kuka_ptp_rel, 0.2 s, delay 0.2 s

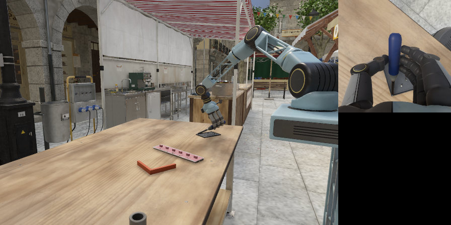R joints 56 60 34 85 -61 65 -129, 609 -505 831, -30 -27 -92, -68 73 0, 25, tips 0 -26 175, 30 23 178, 0 23 178, -30 22 178. Torso joints 514. Base. Camera 82 1012 1177, 51 -84 -16, -86 -52 0

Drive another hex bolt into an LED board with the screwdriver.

PTP_REL {A1 0.16, A2 -0.18, A3 0.01, A4 0.14, A5 0.05, A6 -0.03, A7 -0.12}
GRIP(10.1)
